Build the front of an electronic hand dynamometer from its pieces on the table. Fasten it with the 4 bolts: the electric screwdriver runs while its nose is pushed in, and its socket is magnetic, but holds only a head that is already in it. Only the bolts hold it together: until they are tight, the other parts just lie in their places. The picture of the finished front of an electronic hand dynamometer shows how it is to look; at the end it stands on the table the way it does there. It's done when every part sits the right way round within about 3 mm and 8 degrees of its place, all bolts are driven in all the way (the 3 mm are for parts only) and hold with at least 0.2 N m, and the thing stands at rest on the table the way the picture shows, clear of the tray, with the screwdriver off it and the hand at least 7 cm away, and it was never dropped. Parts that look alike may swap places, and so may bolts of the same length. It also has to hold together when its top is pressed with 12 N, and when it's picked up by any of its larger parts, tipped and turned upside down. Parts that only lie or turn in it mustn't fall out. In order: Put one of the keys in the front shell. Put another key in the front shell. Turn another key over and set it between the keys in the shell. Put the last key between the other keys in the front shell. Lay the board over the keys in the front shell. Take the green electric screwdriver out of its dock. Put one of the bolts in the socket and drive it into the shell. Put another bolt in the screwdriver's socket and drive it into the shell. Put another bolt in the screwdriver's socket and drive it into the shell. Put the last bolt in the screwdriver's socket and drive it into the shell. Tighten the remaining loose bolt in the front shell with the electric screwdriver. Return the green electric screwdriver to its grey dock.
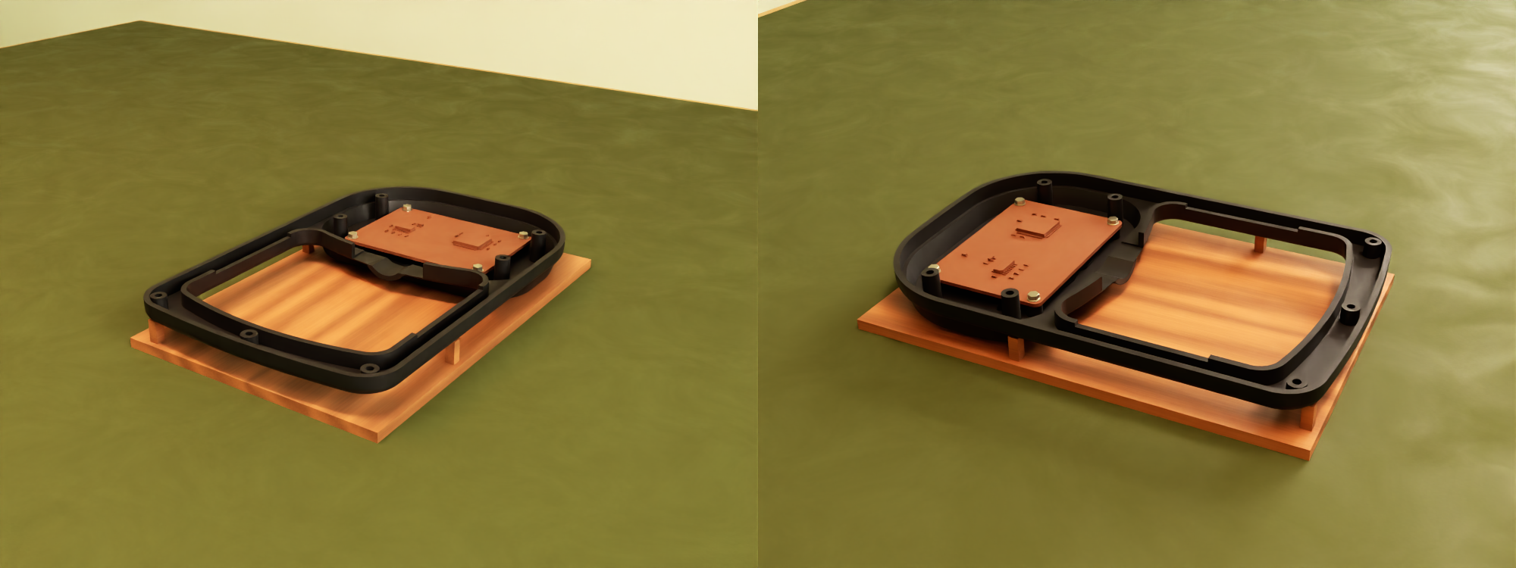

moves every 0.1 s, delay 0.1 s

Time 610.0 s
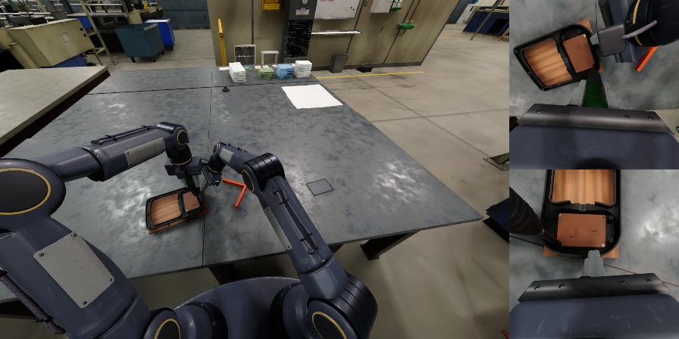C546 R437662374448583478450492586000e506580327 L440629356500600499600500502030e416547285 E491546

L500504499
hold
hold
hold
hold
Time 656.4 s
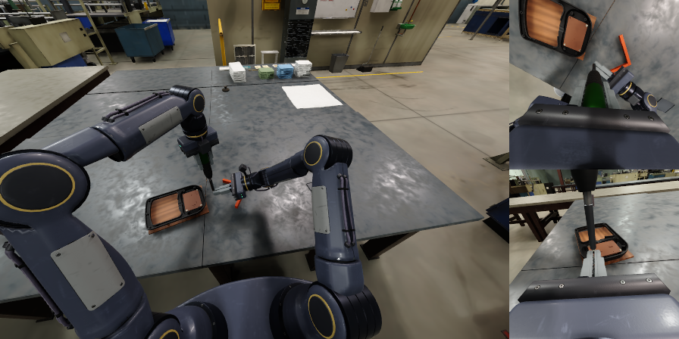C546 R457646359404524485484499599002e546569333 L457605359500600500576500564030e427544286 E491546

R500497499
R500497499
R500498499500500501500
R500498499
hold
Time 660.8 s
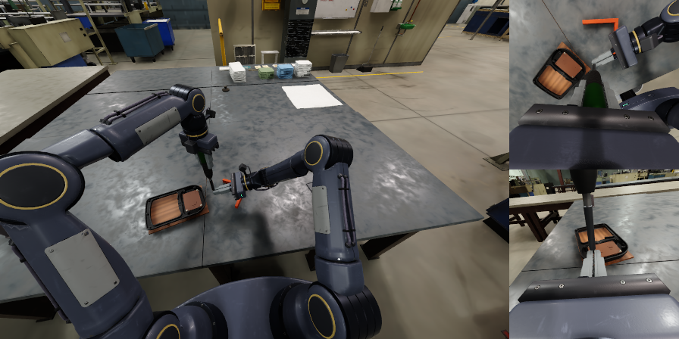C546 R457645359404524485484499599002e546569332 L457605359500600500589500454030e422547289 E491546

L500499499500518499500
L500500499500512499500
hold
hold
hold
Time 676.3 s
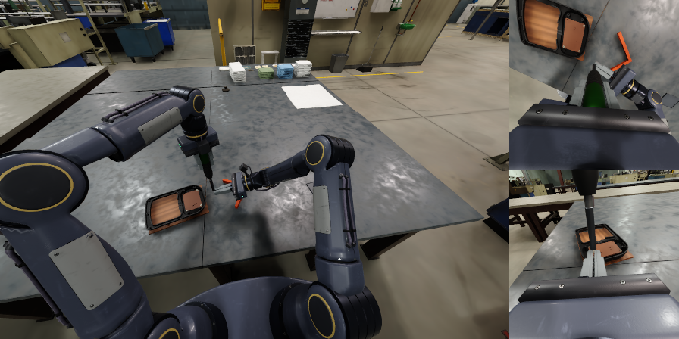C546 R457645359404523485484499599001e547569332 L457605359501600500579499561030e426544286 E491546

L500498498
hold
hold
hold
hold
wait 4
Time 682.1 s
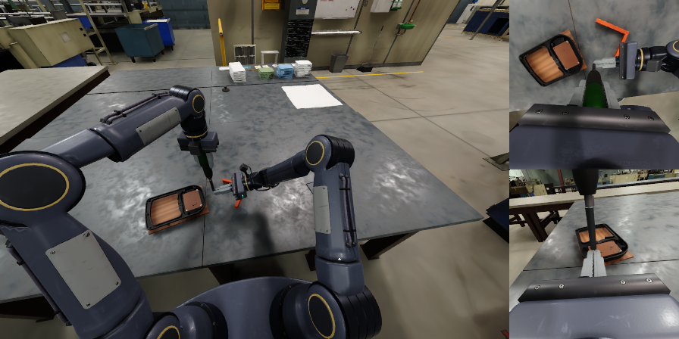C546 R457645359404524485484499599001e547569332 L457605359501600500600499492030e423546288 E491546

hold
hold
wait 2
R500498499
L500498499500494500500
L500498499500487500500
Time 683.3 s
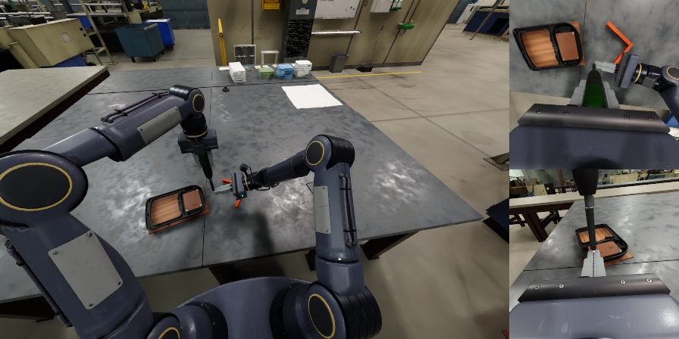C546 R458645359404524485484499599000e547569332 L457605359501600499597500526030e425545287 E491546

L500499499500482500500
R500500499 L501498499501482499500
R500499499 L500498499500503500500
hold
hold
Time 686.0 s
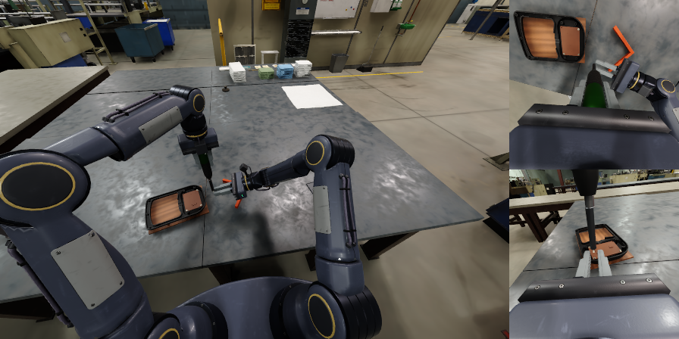C546 R457645359404524485484500599013e547569332 L457605359500600499592500540030e426544287 E491546

hold
hold
hold
hold
hold
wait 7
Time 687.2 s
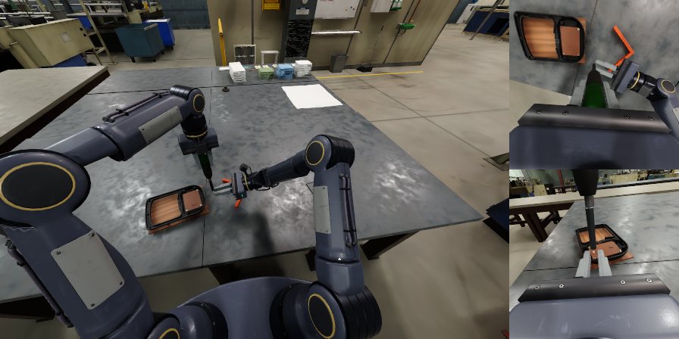C546 R457645359404524485484500599013e547569332 L457605359500600499592500540030e426544287 E491546

hold
hold
hold
hold
hold
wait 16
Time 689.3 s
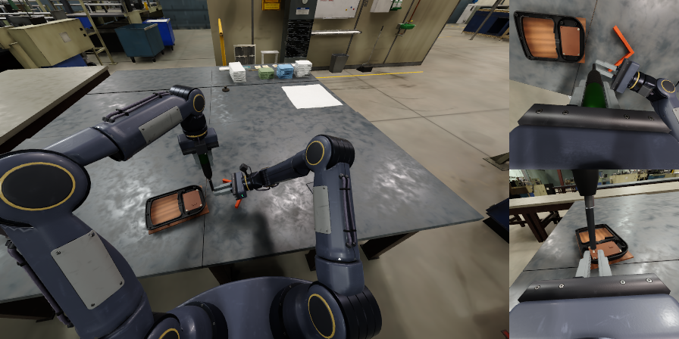C546 R457645359404524485484500599013e547569332 L457605359500600499592500540030e426544287 E491546

hold
hold
hold
hold
hold
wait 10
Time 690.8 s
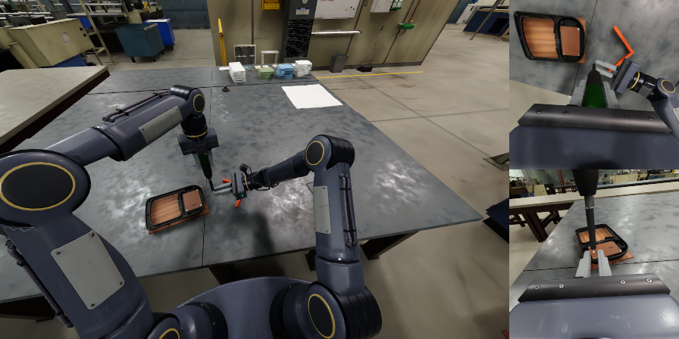C546 R457645359404524485484500599013e547569332 L457605359500600499592500540030e426544287 E491546

hold
hold
hold
hold
hold
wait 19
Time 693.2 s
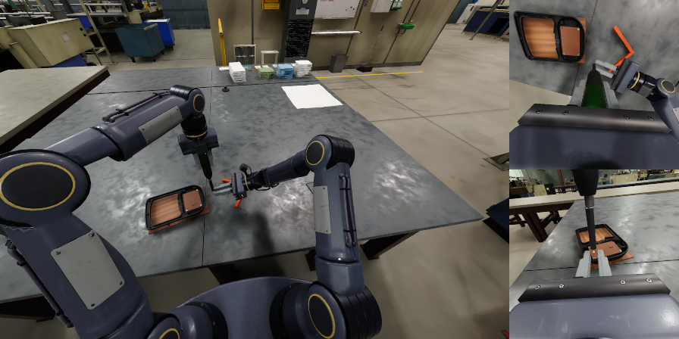C546 R457645359404524485484500599013e547569332 L457605359500600499592500540030e426544287 E491546

hold
hold
hold
hold
hold
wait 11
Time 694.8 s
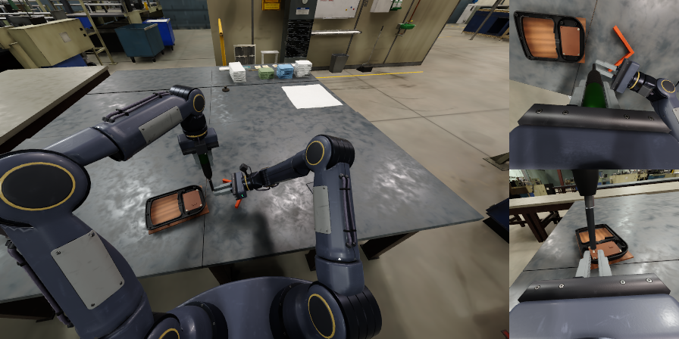C546 R457645359404524485484500599013e547569332 L457605359500600499592500540030e426544287 E491546

hold
hold
hold
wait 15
R502498499 L499498499
R510496500 L490496499
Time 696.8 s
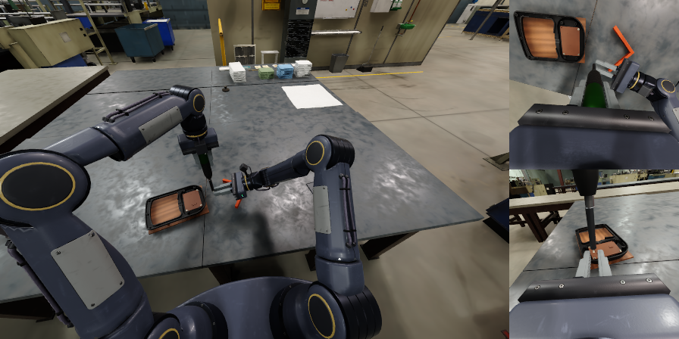C546 R457645359404524485484500599013e547569332 L457605359500600499592500540030e426544287 E491546

R518495501501501498500 L479493499
R505500497503504488500 L467494502
R486507490505507477487 L458498505
R475511487507509471500 L451504509501500500500
R476513489507510471500 L452509513
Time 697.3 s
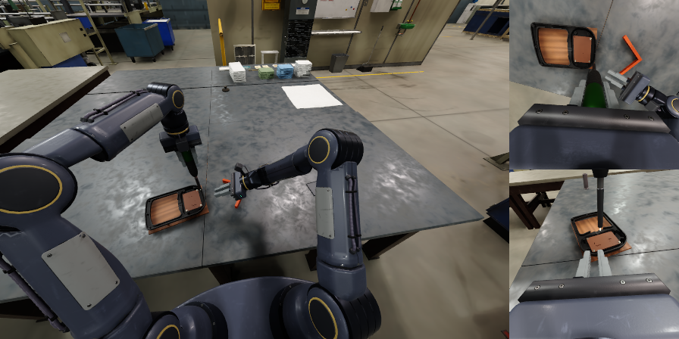C546 R457646357411545493491497600013e545560326 L441604361500600499592500540030e422545285 E491546

R477515490508510471500 L454515516
R480517492508510472500 L458521516
R482520494506508478500e443496469 L466527513
R485524497505506485500 L475532509
R492525500502503492500 L488529505
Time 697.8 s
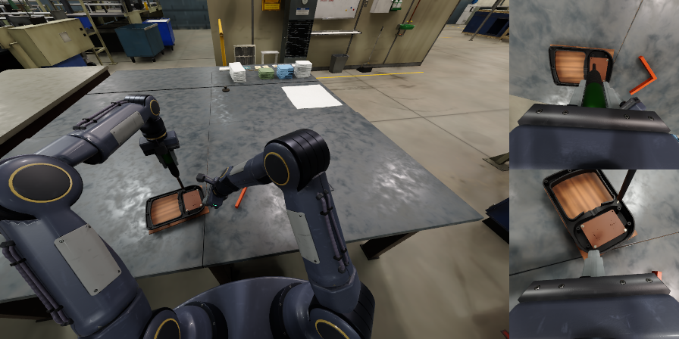C546 R446656353442580514504486599000e519550308 L419616369501600500592499540030e416551290 E491546

R496519500 L497522501
R500510501 L502511499
hold
hold
hold
hold
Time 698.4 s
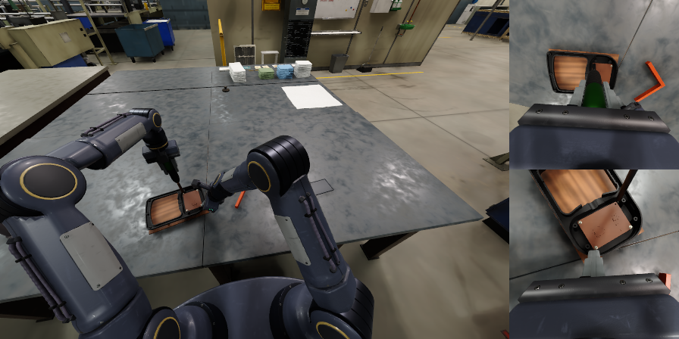C546 R444662354445582515505485599000e511553308 L416625370500600500592500540030e413553292 E491546

hold
hold
hold
hold
hold
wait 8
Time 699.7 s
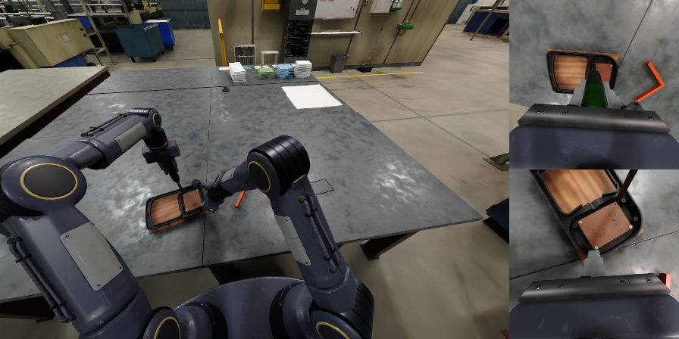C546 R444662354445582515505485599000e511553308 L416625370500600500592500540030e413553292 E491546

hold
hold
hold
hold
hold
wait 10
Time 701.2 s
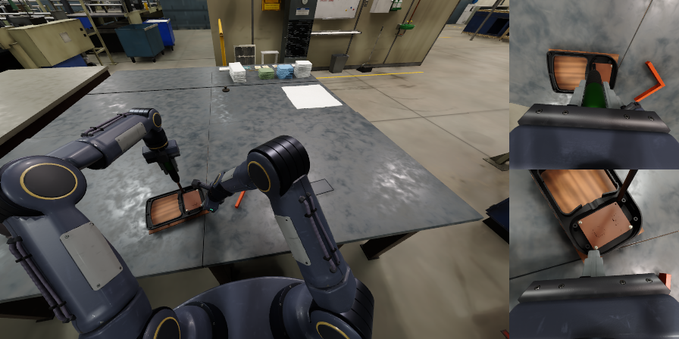C546 R444662354445582515505485599000e511553308 L416625370500600500592500540030e413553292 E491546

hold
hold
hold
hold
hold
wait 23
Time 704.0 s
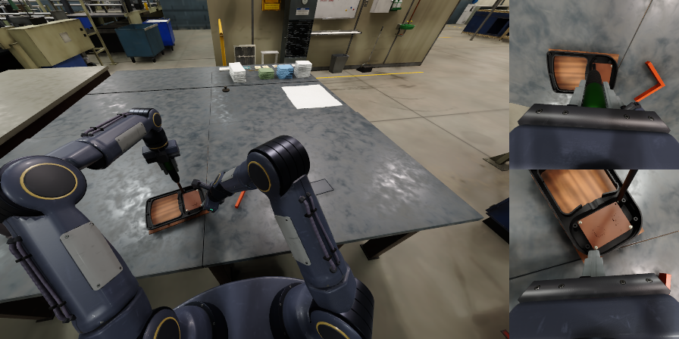C546 R444662354445582515505485599000e511553308 L416625370500600500592500540030e413553292 E491546

hold
hold
hold
hold
hold
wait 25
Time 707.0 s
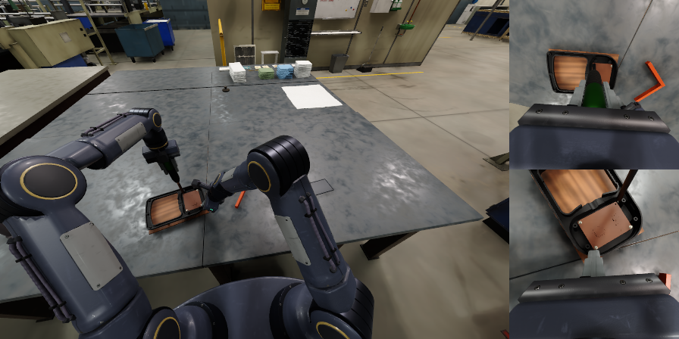C546 R444662354445582515505485599000e511553308 L416625370500600500592500540030e413553292 E491546

hold
hold
hold
hold
hold
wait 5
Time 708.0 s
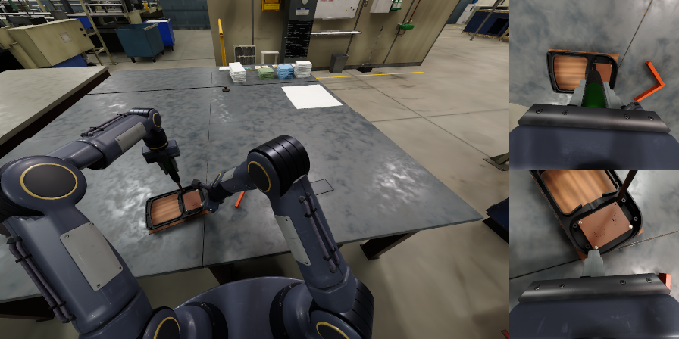C546 R444662354445582515505485599000e511553308 L416625370500600500592500540030e413553292 E491546

hold
hold
hold
hold
hold
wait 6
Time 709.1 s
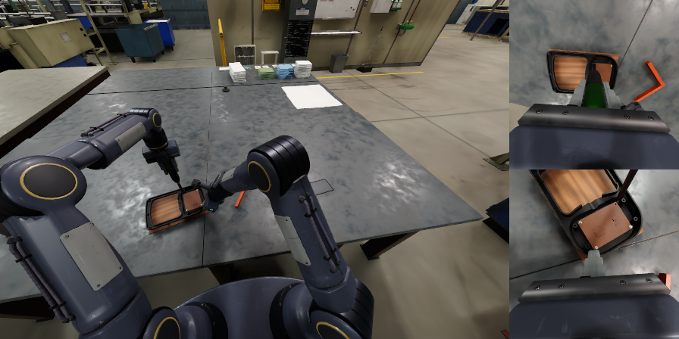C546 R444662354445582515505485599000e511553308 L416625370500600500592500540030e413553292 E491546

hold
hold
hold
hold
hold
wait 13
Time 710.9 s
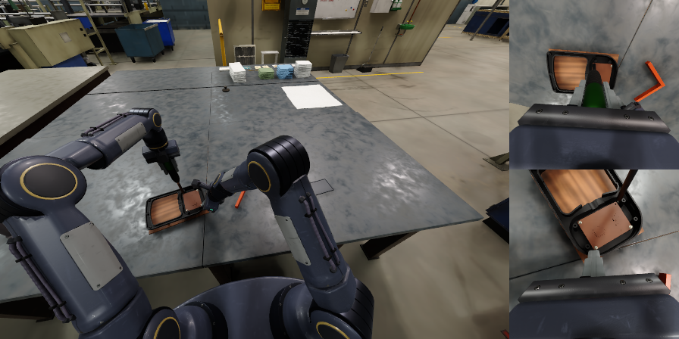C546 R444662354445582515505485599000e511553308 L416625370500600500592500540030e413553292 E491546

hold
hold
hold
hold
hold
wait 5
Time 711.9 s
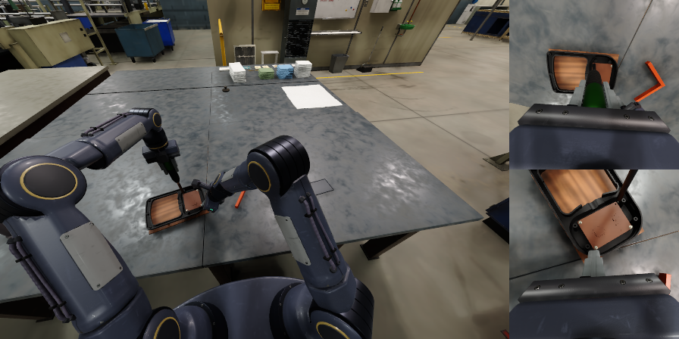C546 R444662354445582515505485599000e511553308 L416625370500600500592500540030e413553292 E491546

hold
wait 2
L500500499
L500502498
L500502498
L501501499
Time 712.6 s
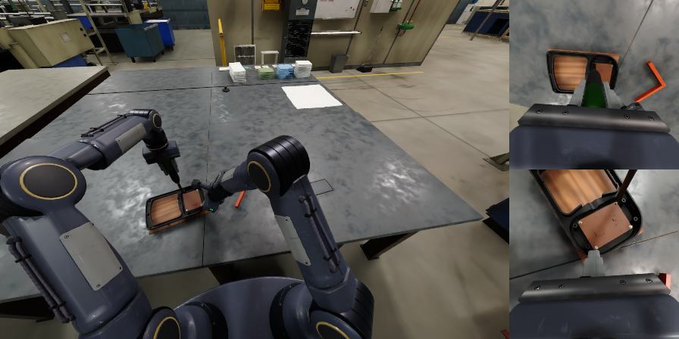C546 R444662354445582515505485599000e511553308 L416626370500600500592500540030e413553292 E491546

L500500500
L500500499
L500500499
L501501499
hold
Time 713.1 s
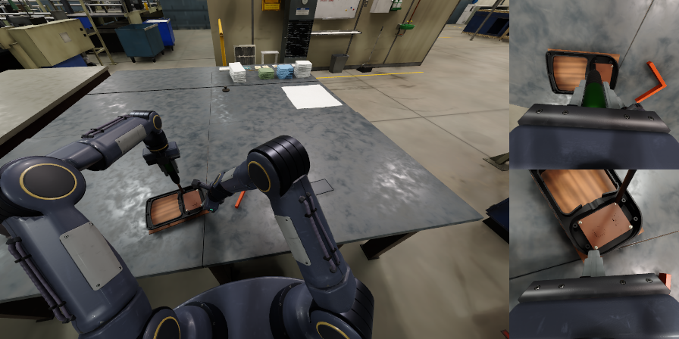C546 R444662354445582515505485599000e511553308 L416627370501600500592499540030e413554292 E491546

hold
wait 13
L500500499
L500502499
L500503499
L501504500500500500500
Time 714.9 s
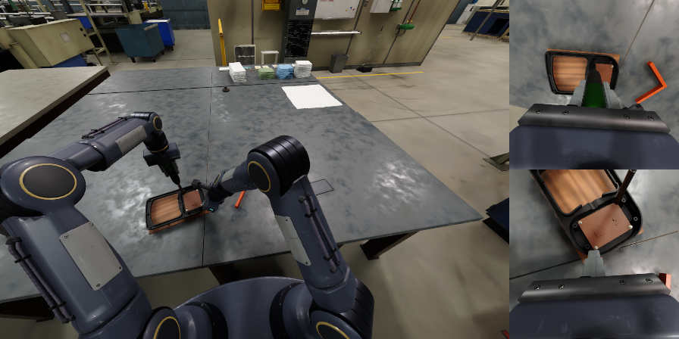C546 R444662354445582515505485599000e511554308 L416627370501600500592499540030e413554292 E491546

L501505500
L501505500
L501505499
hold
L500504499
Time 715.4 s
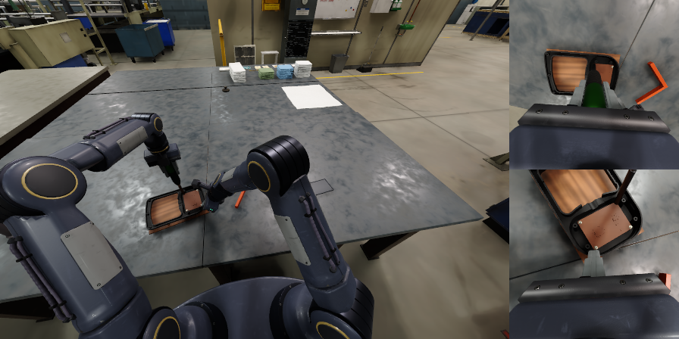C546 R444662354445582516505485599000e511554308 L416628370501600500592499540030e413554293 E491546

hold
hold
L501505499
hold
hold
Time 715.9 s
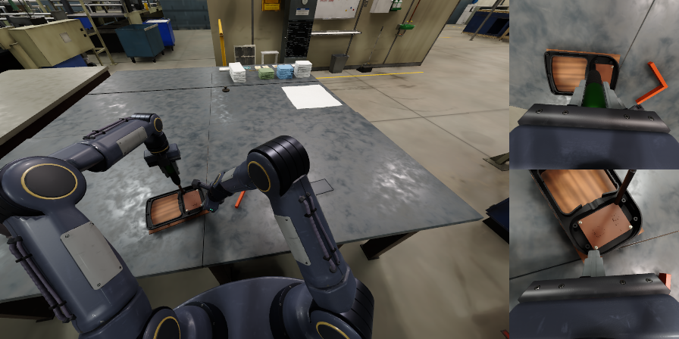C546 R444662354445582515505485599000e511554308 L416629370501600500592499540030e412554293 E491546

hold
hold
hold
hold
hold
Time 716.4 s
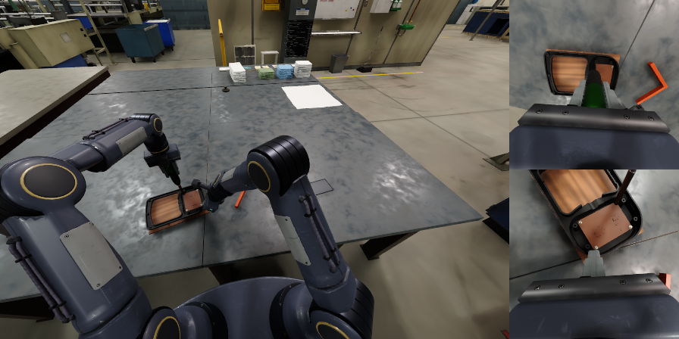C546 R444662354445582515505485599000e511554308 L416629370501600501592499540030e412554293 E491546

L501505499
hold
hold
hold
hold
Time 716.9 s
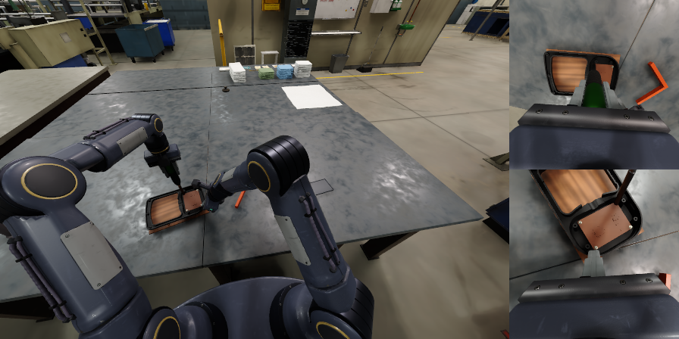C546 R444662354445582515505485599000e511554308 L416629370501600500592499540030e412554293 E491546

hold
L501504499
Le496504501
hold
L501505499
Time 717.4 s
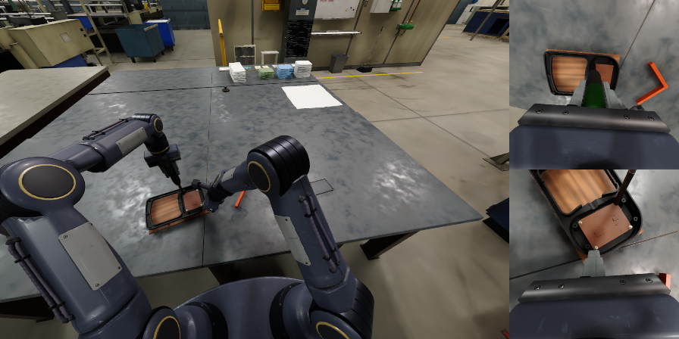C546 R444662354445582515505485599000e511553308 L416629370501600501592499540030e412554293 E491546

hold
hold
hold
hold
hold
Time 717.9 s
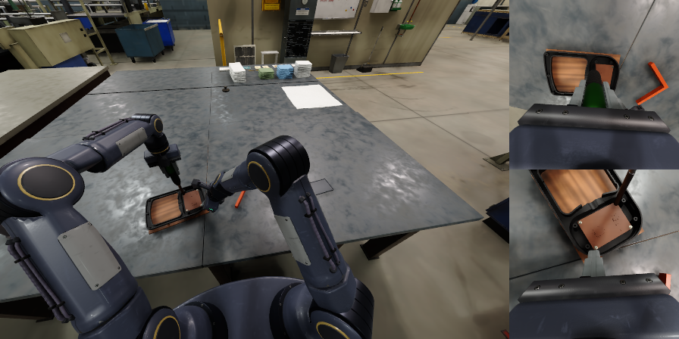C546 R444662354445582515505485599000e511554308 L416629370501600501592499540030e412554293 E491546

L501505499
hold
hold
hold
hold
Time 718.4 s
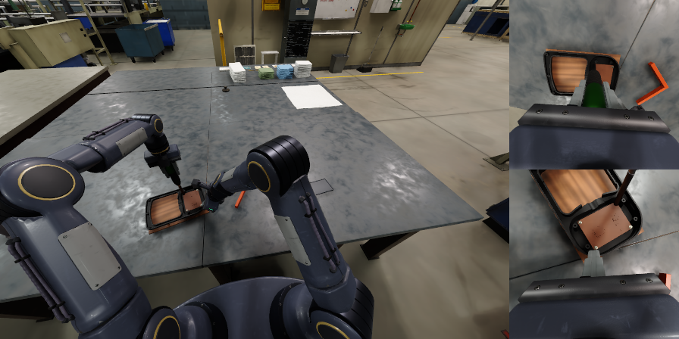C546 R444662354445582515505485599000e511554308 L416629370501600501592499540030e412554293 E491546

hold
hold
hold
hold
hold
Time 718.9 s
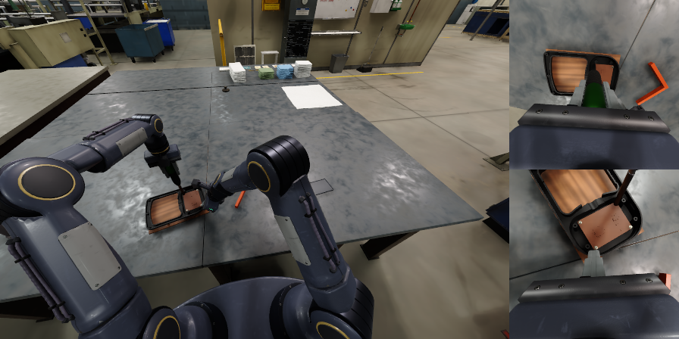C546 R444662354445582515505485599000e511554308 L416629370501600501592499540030e412554293 E491546

hold
hold
hold
hold
hold
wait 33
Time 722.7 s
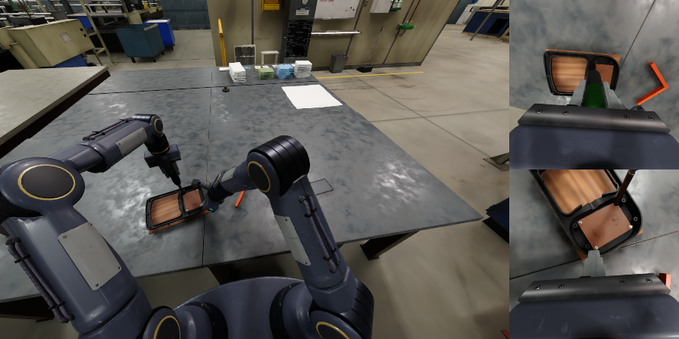C546 R444662354445582515505485599000e511554308 L416629370501600501592499540030e412554293 E491546

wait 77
L500500499
L500489499
L505480502
L518473508
L529478513
L535494515
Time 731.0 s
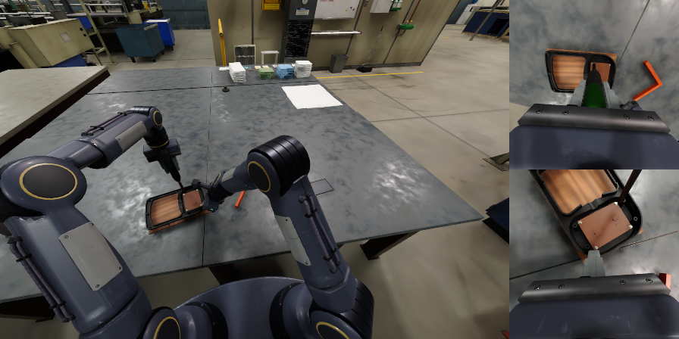C546 R444662354445582515505485599000e511553308 L419622371501600500592499540030e414554293 E491546

L530507513
L516515507
L504514502
L500507499
hold
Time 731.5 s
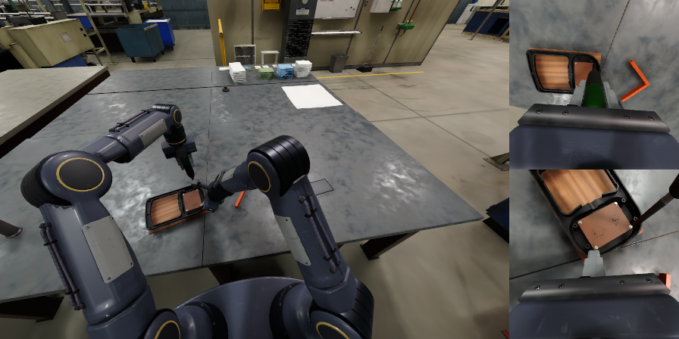C546 R444662353445582515505485599000e511553307 L430625377501600500592499540030e419556299 E491546

hold
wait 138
L501499498
L500500497
L500500497
L500500498
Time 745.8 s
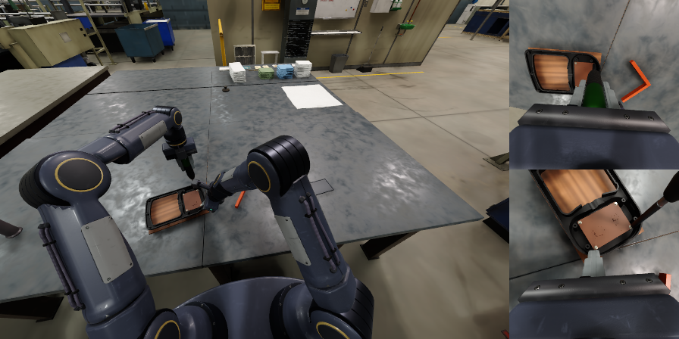C546 R444662354445582515505485599000e511553307 L430626376501600500592499540030e419556299 E491546

L501501499
L501501499
L500501499
L500501499
L500503499
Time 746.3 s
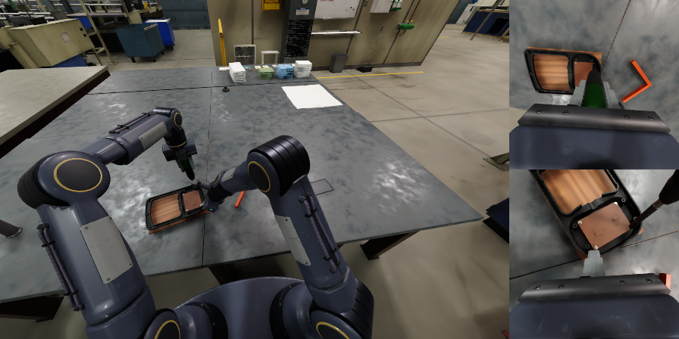C546 R444662354445582515505485599000e511553308 L430627376501600500592499540030e418556299 E491546

L501502499
L500503499
L500505500
L500506500
hold
